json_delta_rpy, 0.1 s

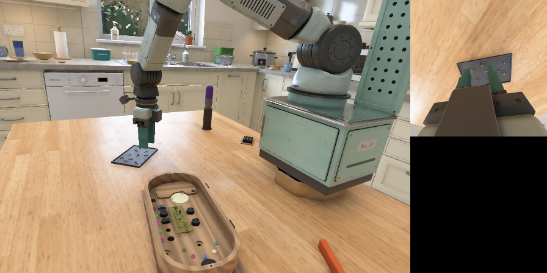R 383 -348 52, 0 0 -100, 67 74 0, 39. Camera 606 414 370, -47 -81 -35, -87 48 7

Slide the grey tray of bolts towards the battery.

{"arm": {"position": {"x": -5.4, "y": -12.4, "z": -2.7}, "grip": 0.15}}
